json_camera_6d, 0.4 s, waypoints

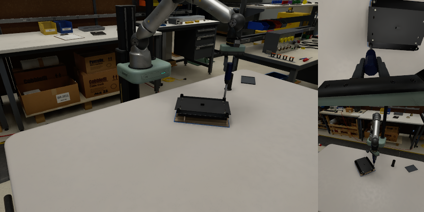R 355 -188 1140, -1 89 46, -100 -2 2, 29. Base. Camera 576, 1 -89 -46
{"arm": {"position": [0.355, -0.188, 1.140], "rotation": [-0.023, 0.458, -0.889, -1.000, -0.020, 0.015], "gripper": 0.029}, "base": [0.000, 0.000, 0.000]}

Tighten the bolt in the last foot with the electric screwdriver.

{"arm": {"position": [0.355, -0.190, 1.139], "rotation": [-0.035, 0.450, -0.892, -0.999, -0.025, 0.027], "gripper": 0.000}, "base": [0.000, 0.000, 0.000]}
